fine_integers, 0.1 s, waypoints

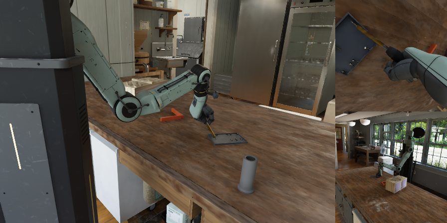R 396 -562 43, 41 -70 -59, 8 67 -74, 0, tips 44 76 123, 27 49 78, 7 48 77, -14 45 71. Base. Camera -622 -312 425, 95 -3 -32, -3 -100 2
39632,-56214,4263,-1367,24765,-11311,0,4419,7597,12346,2687,4904,7791,737,4809,7744,-1351,4508,7056,0,0,0

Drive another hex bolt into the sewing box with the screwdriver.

39109,-57588,3803,-1089,24925,-11311,0,4320,7916,12100,2774,5583,6997,701,5605,7152,-1358,5017,6658,-1,3,0
